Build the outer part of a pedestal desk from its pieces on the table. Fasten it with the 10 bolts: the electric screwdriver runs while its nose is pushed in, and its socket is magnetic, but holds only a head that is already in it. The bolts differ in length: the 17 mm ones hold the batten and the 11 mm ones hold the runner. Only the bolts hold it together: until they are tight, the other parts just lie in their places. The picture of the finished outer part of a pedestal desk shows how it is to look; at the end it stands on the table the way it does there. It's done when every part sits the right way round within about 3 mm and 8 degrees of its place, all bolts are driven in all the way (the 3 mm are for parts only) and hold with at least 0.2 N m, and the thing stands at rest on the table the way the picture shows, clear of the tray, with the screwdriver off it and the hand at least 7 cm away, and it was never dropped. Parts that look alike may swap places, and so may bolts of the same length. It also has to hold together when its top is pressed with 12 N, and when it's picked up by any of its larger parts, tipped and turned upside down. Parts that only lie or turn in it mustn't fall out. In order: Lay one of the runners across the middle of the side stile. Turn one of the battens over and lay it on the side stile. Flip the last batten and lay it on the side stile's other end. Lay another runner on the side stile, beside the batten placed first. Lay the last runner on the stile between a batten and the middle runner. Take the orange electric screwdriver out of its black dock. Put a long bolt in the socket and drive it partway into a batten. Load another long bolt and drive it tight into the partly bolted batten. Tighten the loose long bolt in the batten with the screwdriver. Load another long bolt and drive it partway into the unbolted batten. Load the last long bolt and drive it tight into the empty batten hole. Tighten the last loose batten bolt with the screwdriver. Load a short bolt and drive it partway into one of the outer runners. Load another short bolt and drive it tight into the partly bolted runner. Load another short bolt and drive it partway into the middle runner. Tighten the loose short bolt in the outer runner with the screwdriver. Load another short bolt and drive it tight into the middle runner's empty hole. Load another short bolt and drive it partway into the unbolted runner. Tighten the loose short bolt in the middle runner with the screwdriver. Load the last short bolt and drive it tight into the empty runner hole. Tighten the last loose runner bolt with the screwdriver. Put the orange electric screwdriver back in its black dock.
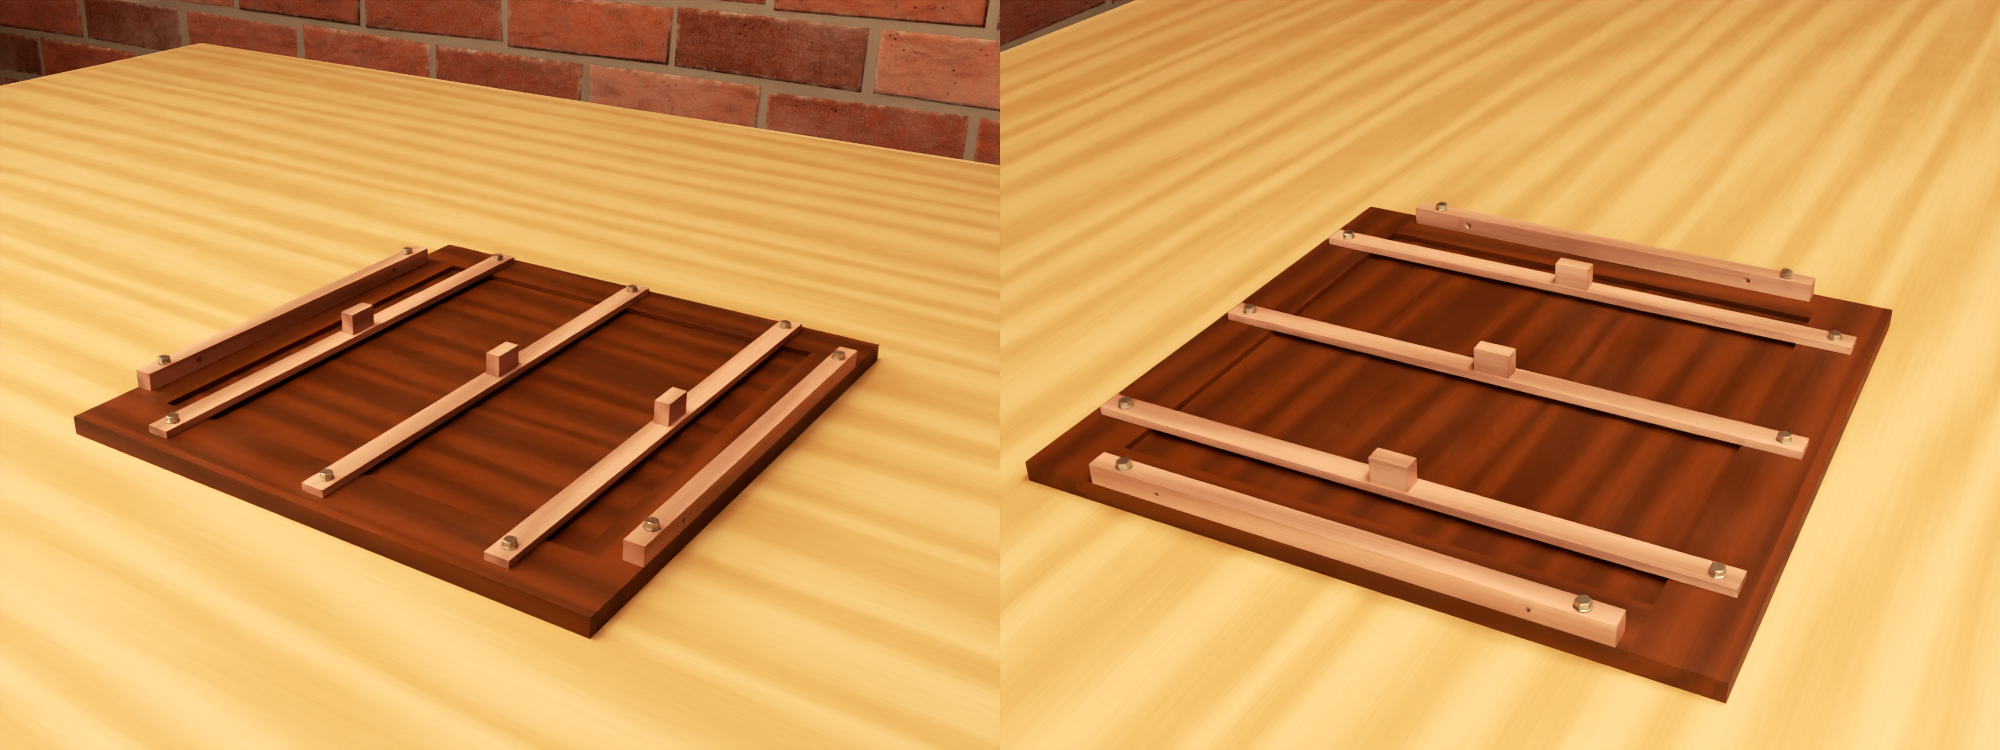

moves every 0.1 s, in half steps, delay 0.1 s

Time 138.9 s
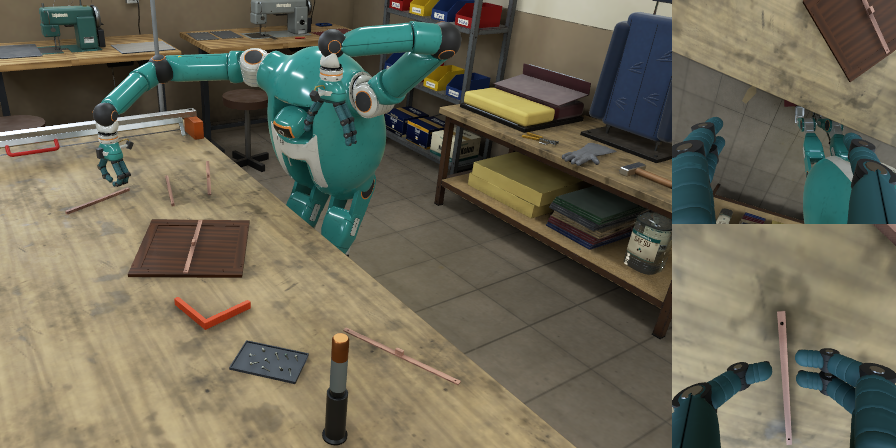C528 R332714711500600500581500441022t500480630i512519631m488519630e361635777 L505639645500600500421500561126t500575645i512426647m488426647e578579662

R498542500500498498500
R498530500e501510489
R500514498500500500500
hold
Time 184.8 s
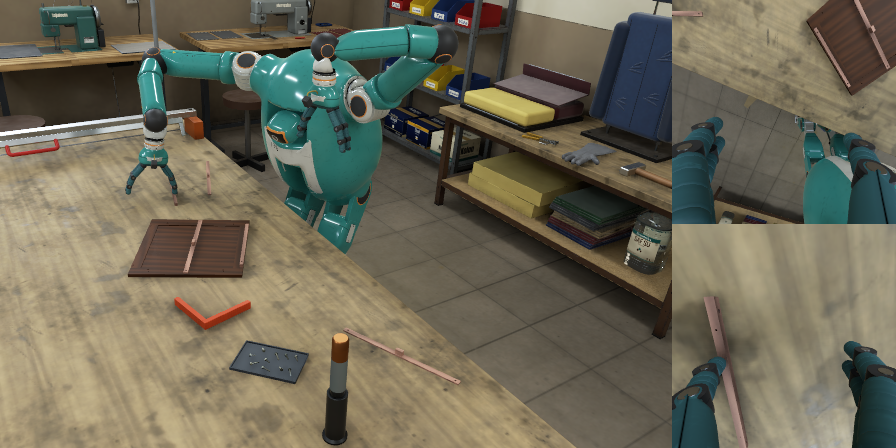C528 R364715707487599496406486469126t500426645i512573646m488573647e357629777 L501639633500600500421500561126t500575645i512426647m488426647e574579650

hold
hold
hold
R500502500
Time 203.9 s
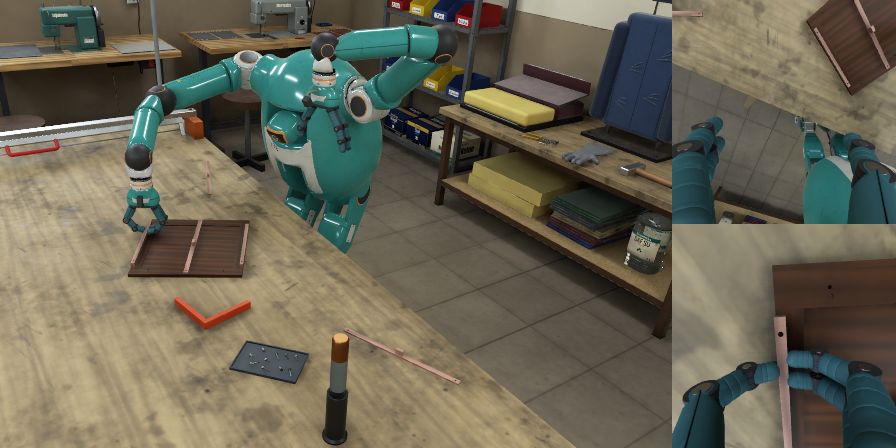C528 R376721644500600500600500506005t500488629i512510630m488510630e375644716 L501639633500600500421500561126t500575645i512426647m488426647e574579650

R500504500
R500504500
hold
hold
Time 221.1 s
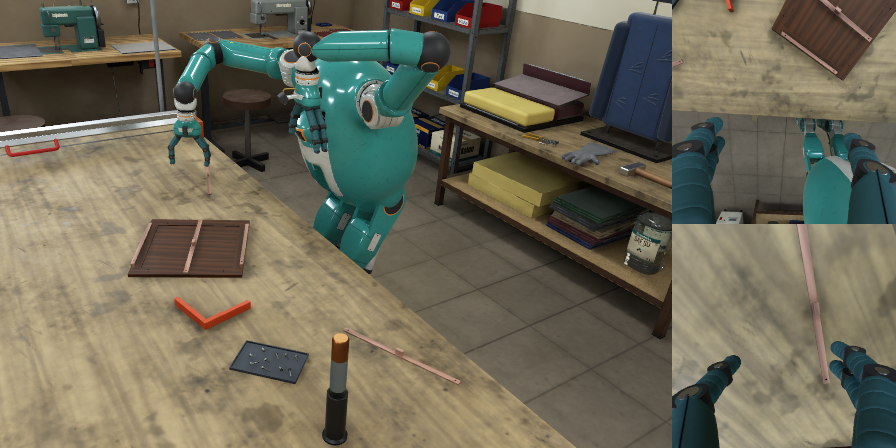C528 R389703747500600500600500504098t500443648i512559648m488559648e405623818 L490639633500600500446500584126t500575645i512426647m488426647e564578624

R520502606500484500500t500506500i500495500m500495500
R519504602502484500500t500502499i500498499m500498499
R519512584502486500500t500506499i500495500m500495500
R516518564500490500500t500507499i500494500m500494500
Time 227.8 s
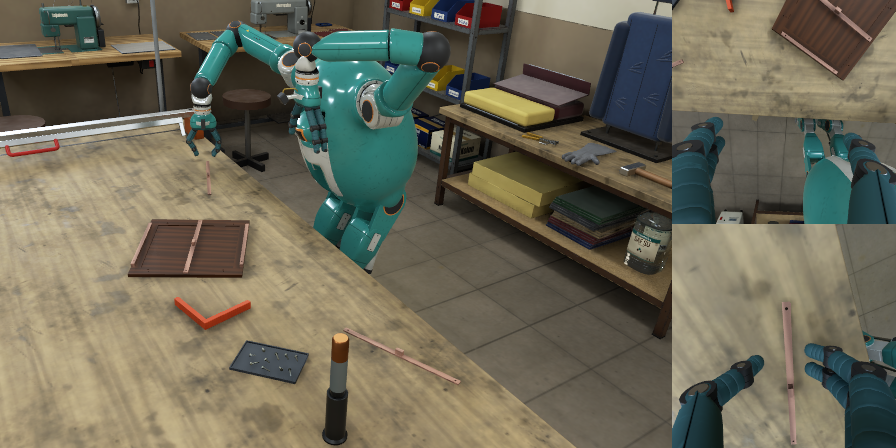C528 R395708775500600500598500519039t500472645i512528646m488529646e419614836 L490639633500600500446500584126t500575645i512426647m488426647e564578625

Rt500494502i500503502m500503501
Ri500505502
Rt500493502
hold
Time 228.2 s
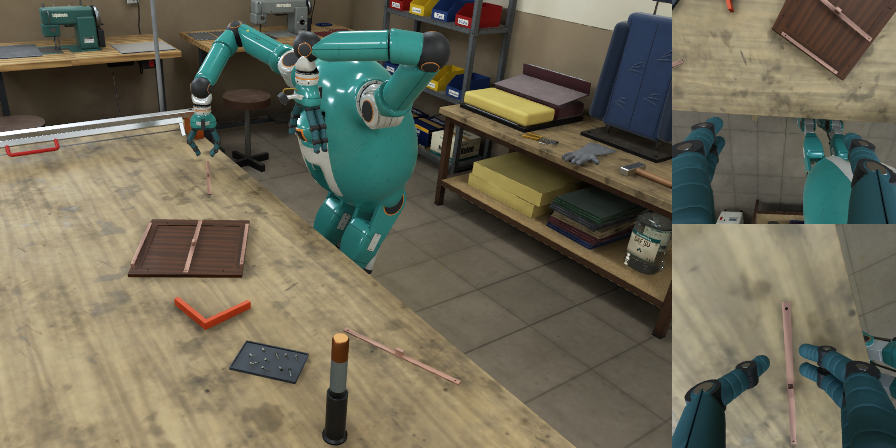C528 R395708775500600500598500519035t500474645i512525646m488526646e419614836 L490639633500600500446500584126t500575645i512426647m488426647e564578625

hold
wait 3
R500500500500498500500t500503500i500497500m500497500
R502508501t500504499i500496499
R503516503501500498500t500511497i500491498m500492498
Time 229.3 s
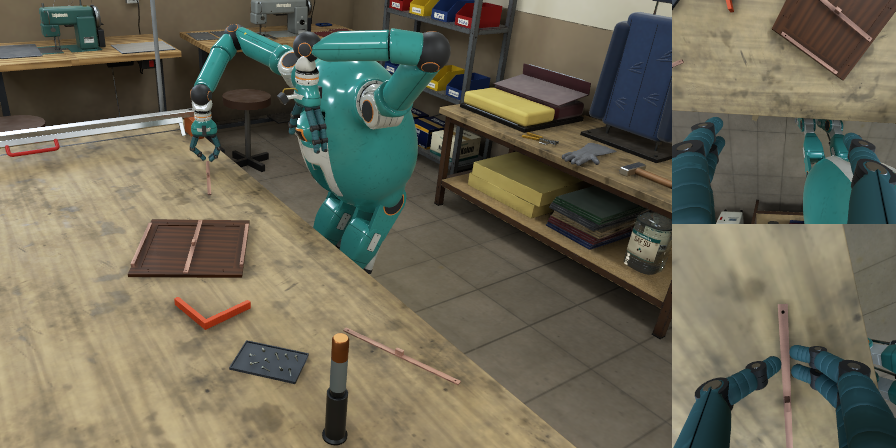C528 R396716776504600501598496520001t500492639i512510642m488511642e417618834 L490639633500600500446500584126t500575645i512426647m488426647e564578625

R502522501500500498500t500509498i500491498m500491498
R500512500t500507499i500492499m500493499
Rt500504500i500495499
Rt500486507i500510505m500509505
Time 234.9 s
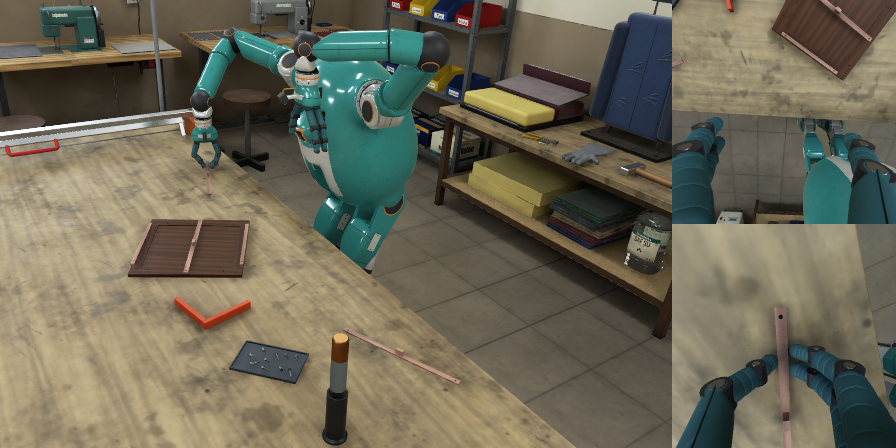C528 R396720776504600501598495520010t500486645i512513646m488512646e416620834 L490639633500600500446500584126t500575645i512426647m488426647e564578625

Rt500520490i500484494m500485494
Rt500512495i500491497m500490496
Rt500511495i500492497
Rt500512494i500491496m500491496
Rt500512493m500490496
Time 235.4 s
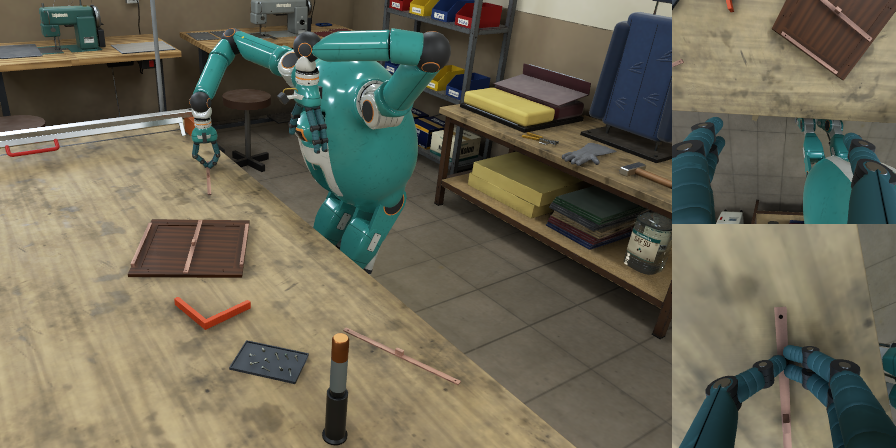C528 R397720776505600502598494520000t500494642i512507644m488507644e416620833 L490639633500600500446500584126t500575645i512426647m488426647e564578625

Rt500513493i500490496
Rt500514492i500489495m500489495
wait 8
R500504500
R502502500
R502494500
R502478500
R499460496
R503452487
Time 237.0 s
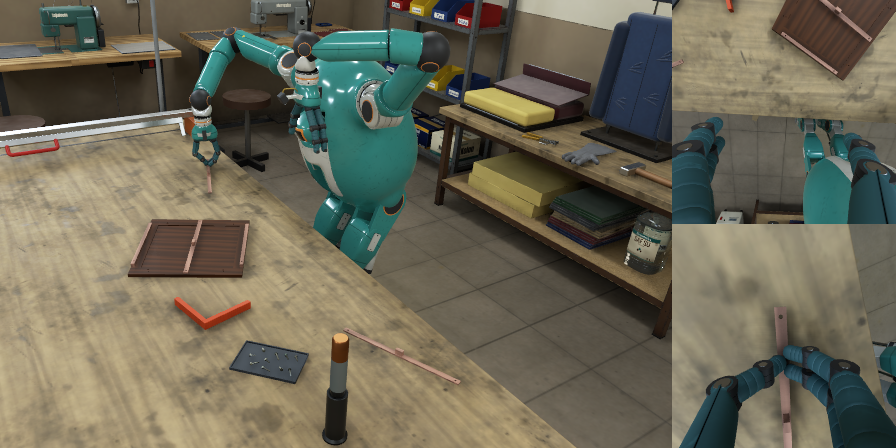C528 R397717776506600502598494520000t500494642i512507644m488507644e416619834 L490639633500600500446500584126t500575645i512426647m488426647e564578625

R509454469500502500500
R515470445
R523486420500502500500
R528494406500504500500
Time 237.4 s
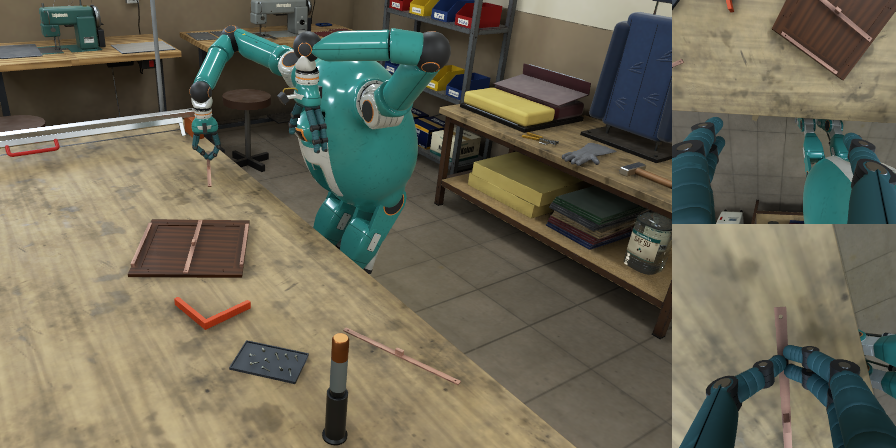C528 R399709767505600502598495519000t500494642i512507644m488507644e415618832 L490639633500600500446500584126t500575645i512426647m488426647e564578625

R533496401500504500500
R536498398500504500500e450538422
R536498398500504500500
R536498396498504500500
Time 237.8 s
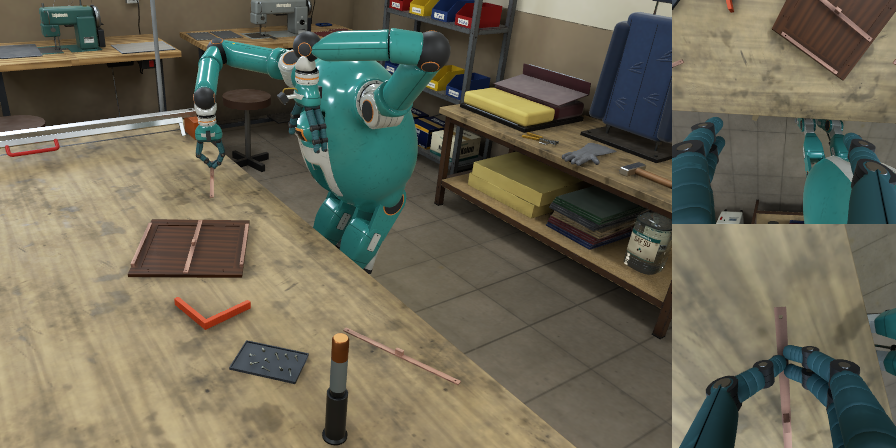C528 R407708745505600502599495516000t500494642i512507644m488507644e405627818 L490639633500600500446500584126t500575645i512426647m488426647e564578625

R536500398498504499500
R531500400500504500500
R526500397500504500500
R528498396
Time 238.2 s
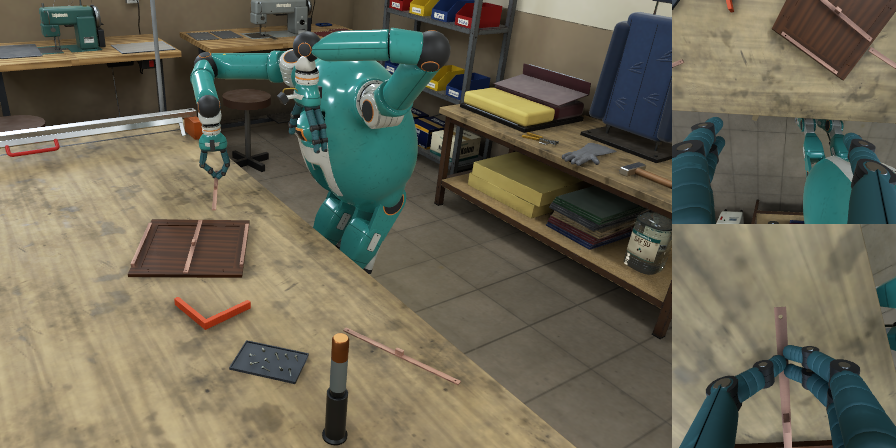C528 R414708722505600501599495513000t500494642i512507644m488507644e397635797 L490639633500600500446500584126t500575645i512426647m488426647e564578625

R530496396498504500500e496514392
R533498395
R537500394498504500500
R534498397
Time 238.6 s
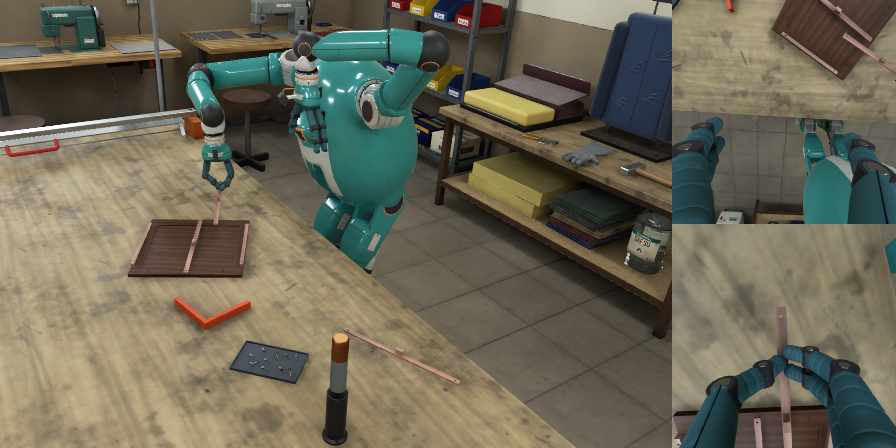C528 R422707696505600501599495510000t500494642i512507644m488507644e397640767 L490639633500600500446500584126t500575645i512426647m488426647e564578625

R531498400500504500500
R531500402500504500500
R531500400498504500500
R530500396
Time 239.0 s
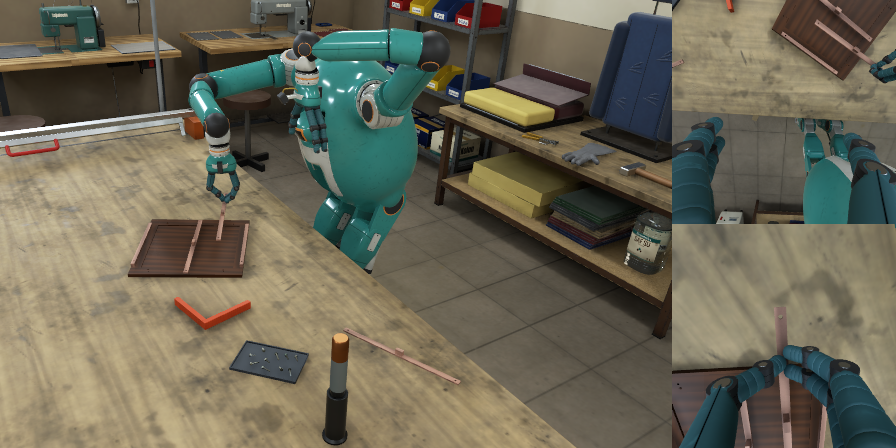C528 R428707677506600501600494508000t500494642i512507644m488507644e402642750 L490639633500600500446500584126t500575645i512426647m488426647e564578625

R527504402498502500500e552496411
R523510420498504500500
R516520442
R509532471
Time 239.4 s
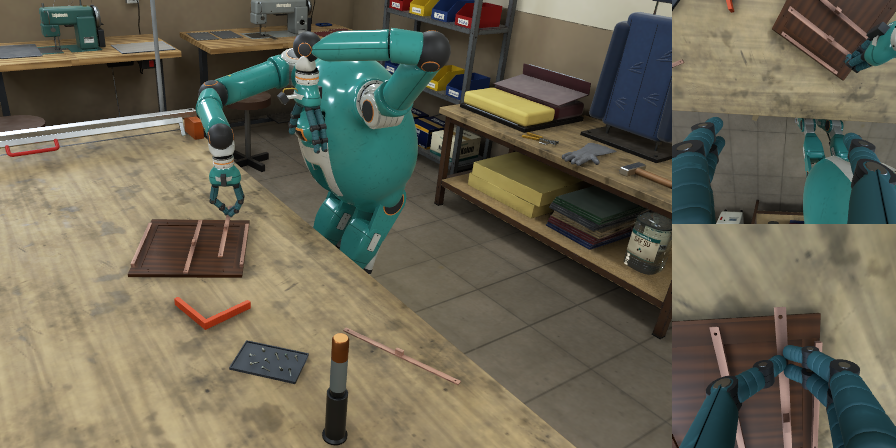C528 R434709656506600501600494505000t500494642i512507644m488507644e415643728 L490639633500600500446500584126t500575645i512426647m488426647e564578625

R503536489
R501528498
R502518500
hold
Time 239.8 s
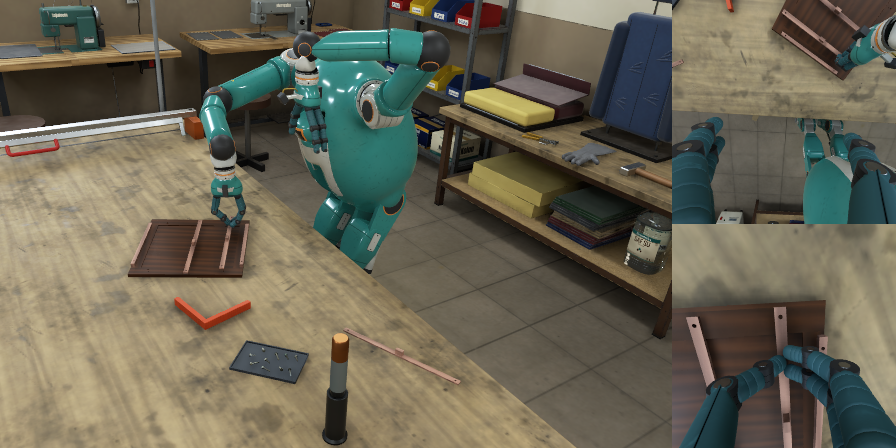C528 R435715655506600500600494505000t500494642i512507644m488507644e417646727 L490639633500600500446500584126t500575645i512426647m488426647e564578625

hold
hold
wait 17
R502500500t500512493i500491496m500490496
R505500495t500509495i500493497m500493497
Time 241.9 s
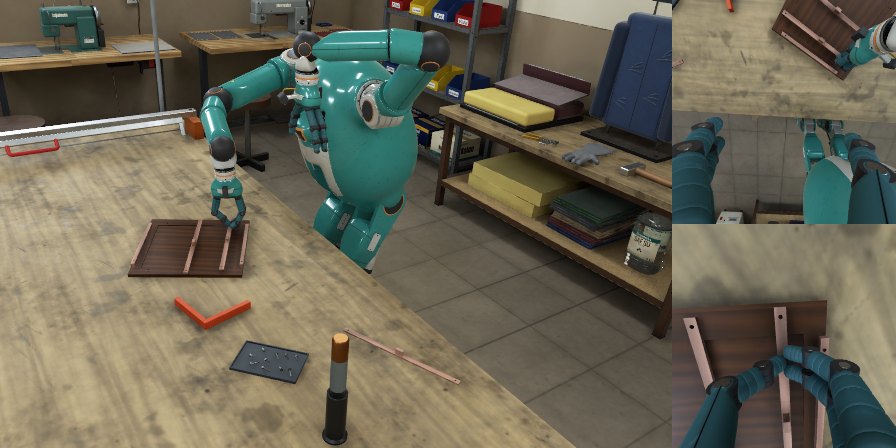C528 R435716655506600500600494505000t500494642i512507644m488507644e417647727 L490639633500600500446500584126t500575645i512426647m488426647e564578625

R506502490t500508496i500495498m500494497
Rt500506497i500496498m500495498
R501502498t500505497m500496498
R500502498t500504498i500497499m500497499
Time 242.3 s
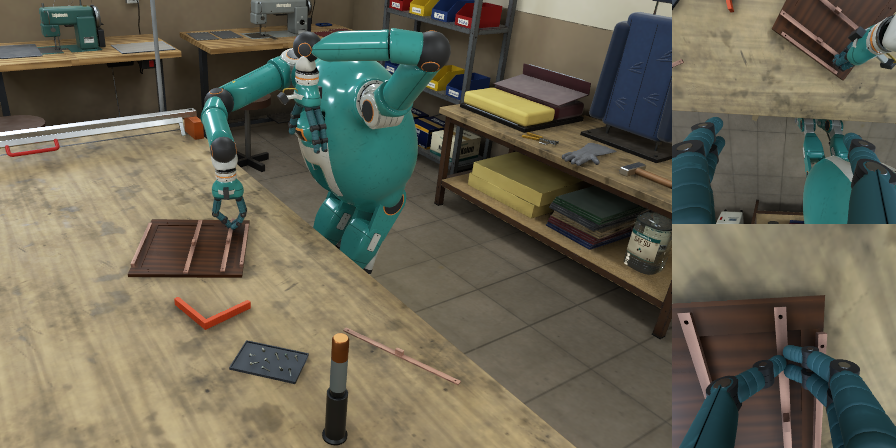C528 R436716653506600500600494505000t500494643i512507644m488507644e418647726 L490639633500600500446500584126t500575645i512426647m488426647e564578625

R500504500i500498499
R500504500t500503498
R500504500
Rm500498499
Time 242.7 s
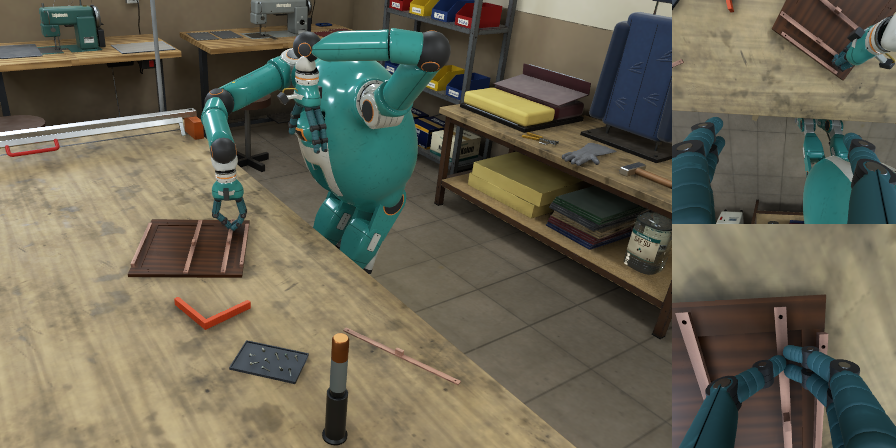C528 R436717653506600500600494505000t500494642i512507644m488507645e419647726 L490639633500600500446500584126t500575645i512426647m488426647e564578625

Rt500503499
hold
hold
Ri500499500
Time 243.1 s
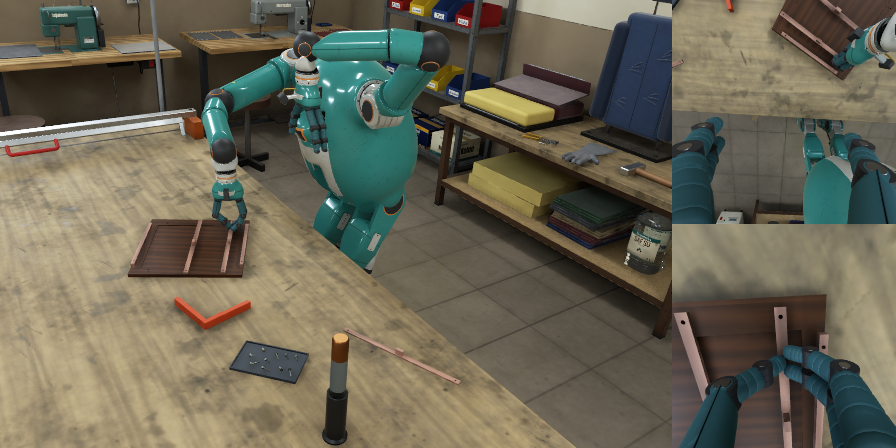C528 R436717653506600500600494505000t500493642i512507644m488507645e419647726 L490639633500600500446500584126t500575645i512426647m488426647e564578625

hold
hold
Rt500502499
hold
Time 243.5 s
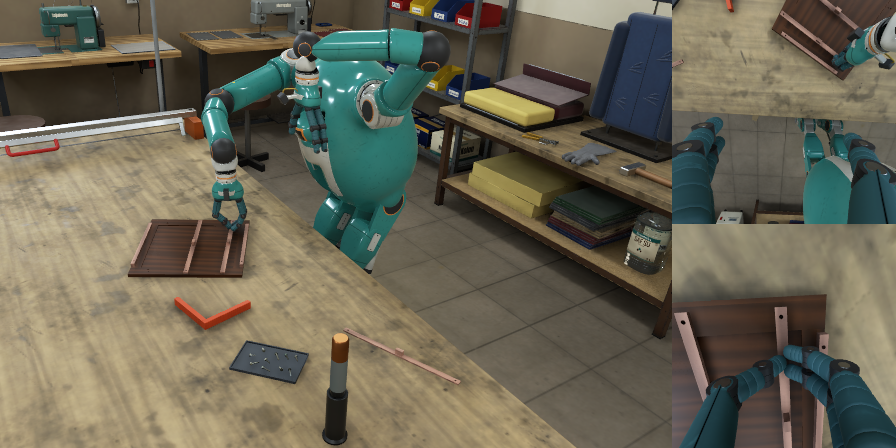C528 R436717653506600500600494505000t500494642i512508645m488507645e419647726 L490639633500600500446500584126t500575645i512426647m488426647e564578625

hold
hold
hold
hold
hold
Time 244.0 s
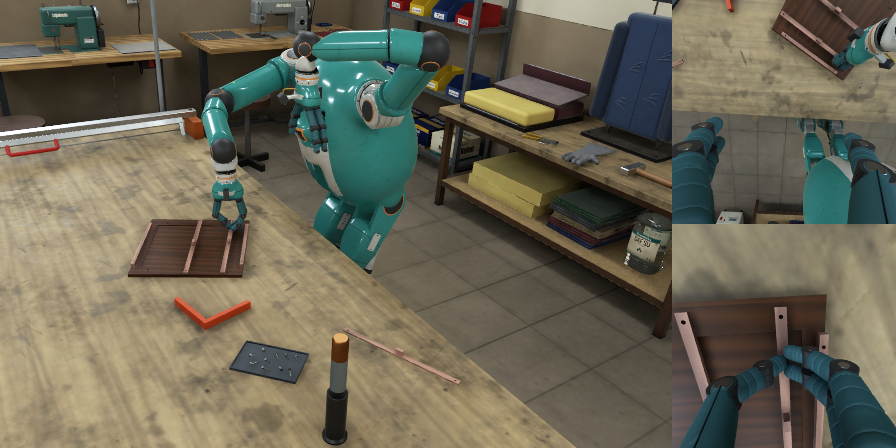C528 R436717653506600500600494505000t500494642i512507644m488507644e419647726 L490639633500600500446500584126t500575645i512426647m488426647e564578625

hold
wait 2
Ri500499499
hold
R500500500500498502500
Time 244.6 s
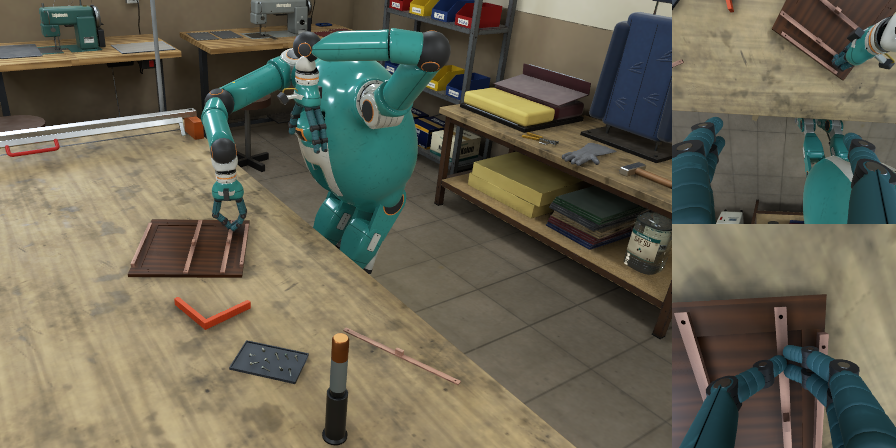C528 R436717653506600500600494505000t500494642i512507644m488507644e419647726 L490639633500600500446500584126t500575645i512426647m488426647e564578625

hold
R502500500500498500500
hold
R500500500
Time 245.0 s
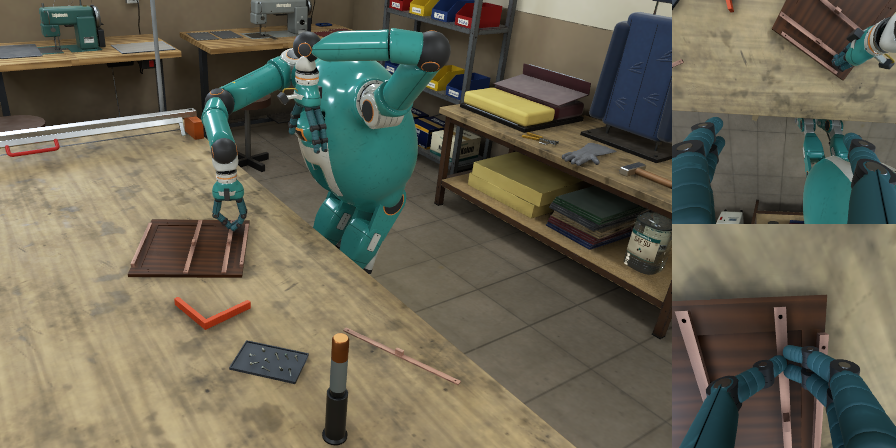C528 R436717653505600500600495507000t500494642i512507644m488507644e419647726 L490639633500600500446500584126t500575645i512426647m488426647e564578625

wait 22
R500500498500502500500
hold
R500498500
hold
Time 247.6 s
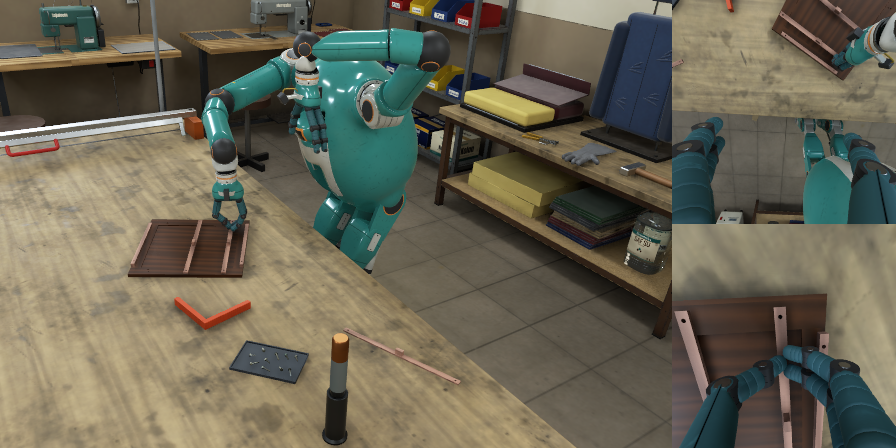C528 R436717653505600500600495506000t500494642i512507644m488507644e419647725 L490639633500600500446500584126t500575645i512426647m488426647e564578625

hold
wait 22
R500500502
R501500504
R501502504
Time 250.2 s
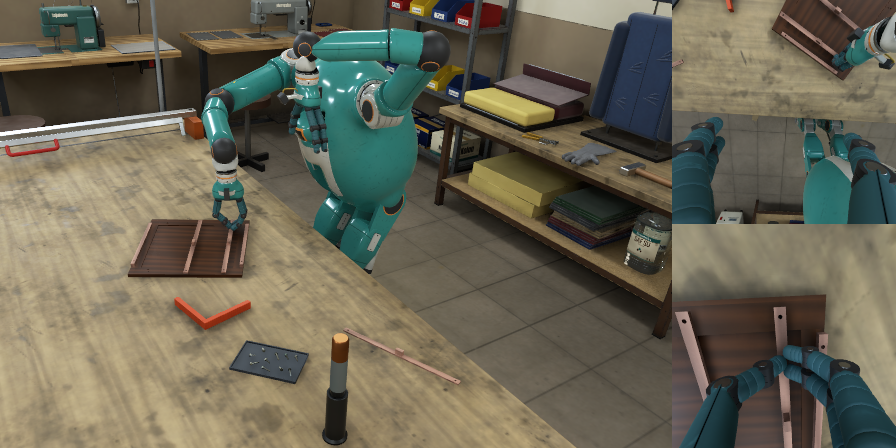C528 R436717653505600500600495506000t500494642i512507644m488507644e418647726 L490639633500600500446500584126t500575645i512426647m488426647e564578625

hold
hold
R500500498
hold
R501500498
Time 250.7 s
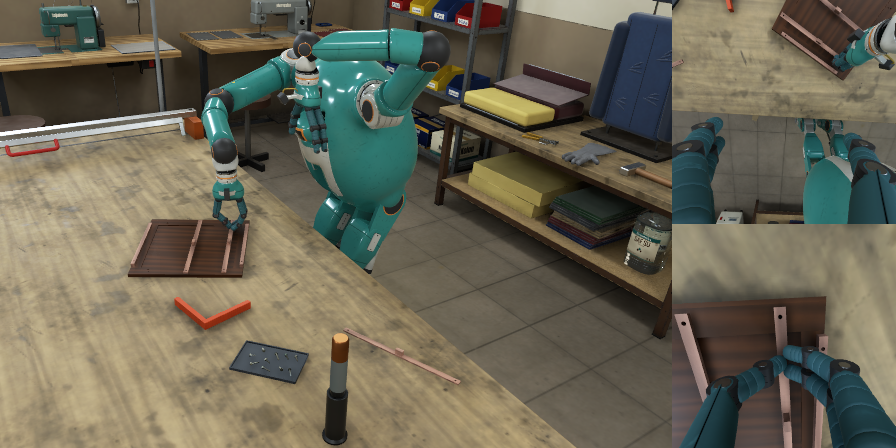C528 R436717654505600500600495506000t500494642i512507644m488507644e419647726 L490639633500600500446500584126t500575645i512426647m488426647e564578625

hold
hold
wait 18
R500496500
R500490500
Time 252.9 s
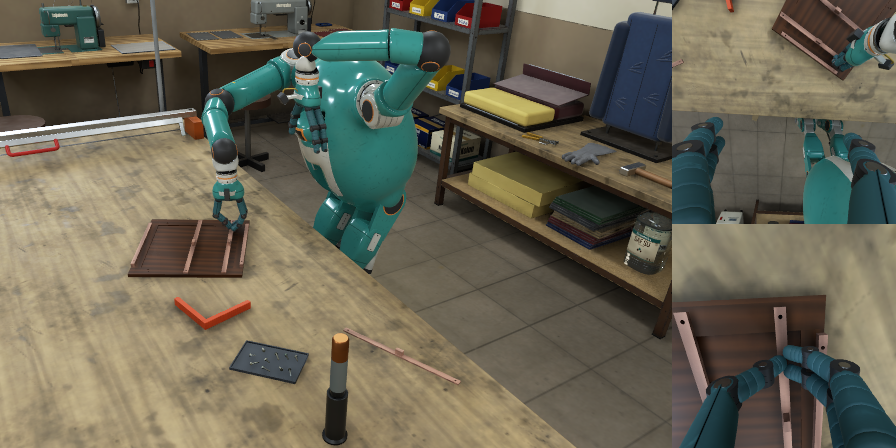C528 R436717653505600500600495506000t500494642i512507644m488507644e419647726 L490639633500600500446500584126t500575645i512426647m488426647e564578625

R500488500
R500490498
R500494498
hold
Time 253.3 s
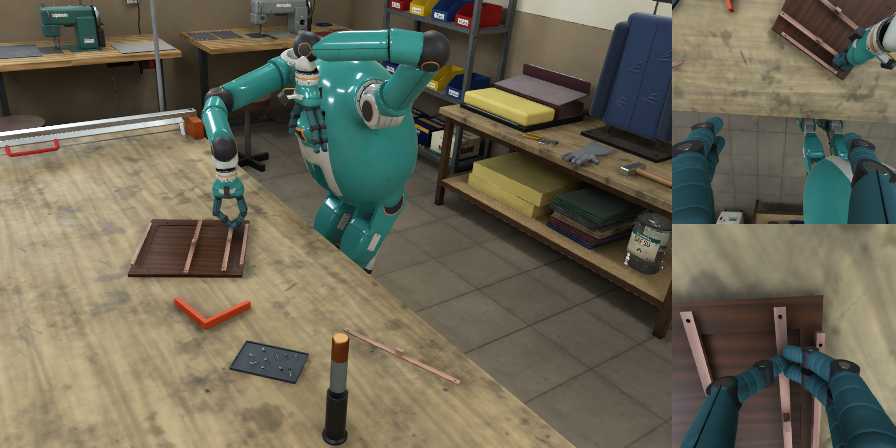C528 R436715653505600500600495506000t500494642i512507644m488507644e418646726 L490639633500600500446500584126t500575645i512426647m488426647e564578625

hold
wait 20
R499504502
R499508502
R499510502
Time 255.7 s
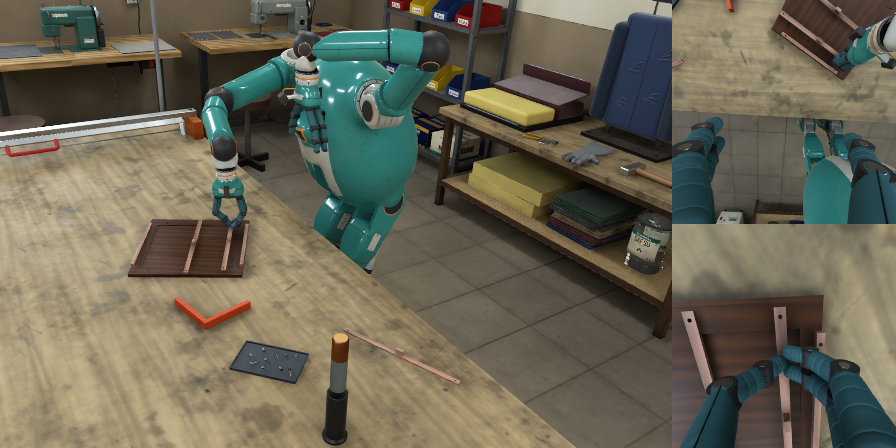C528 R436715653505600500600495506000t500494642i512507644m488507644e418647726 L490639633500600500446500584126t500575645i512426647m488426647e564578625

R500508502
R500506500
R500504500
R500506500
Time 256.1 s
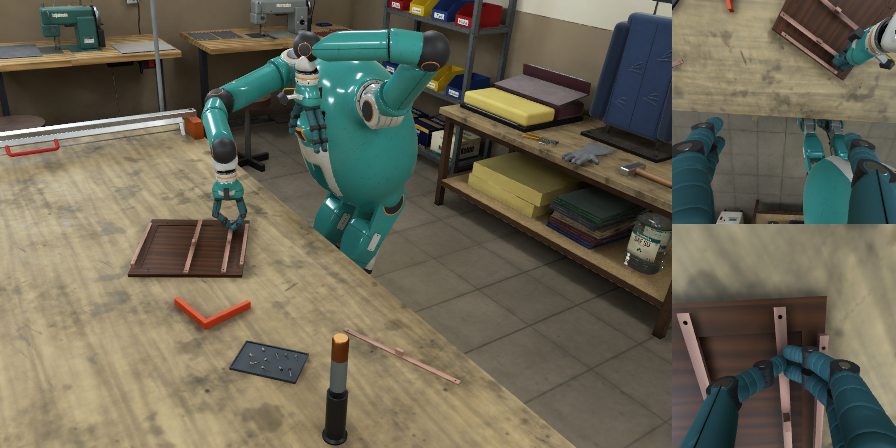C528 R436717653505600500600495506000t500494642i512507644m488507644e418647726 L490639633500600500446500584126t500575645i512426647m488426647e564578625

hold
R500502500
hold
hold
